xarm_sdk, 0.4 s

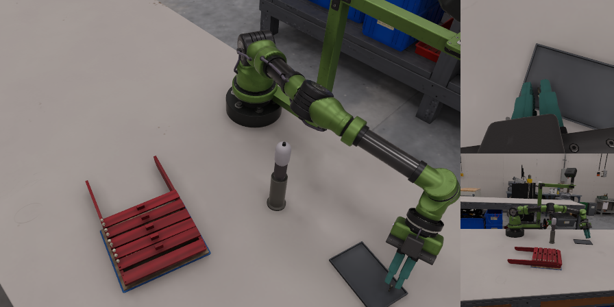R 188 619 44, 51 13 -85, 26 -97 1, 11. Camera 744 731 910, -45 -51 -73, -75 67 0
arm.set_servo_cartesian([188.3, 618.8, 44.4, 179.5, -31.7, 15.1])
arm.set_gripper_position(96)

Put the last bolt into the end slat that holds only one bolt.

arm.set_servo_cartesian([190.1, 620.4, 27.5, 180.0, -31.8, 12.0])
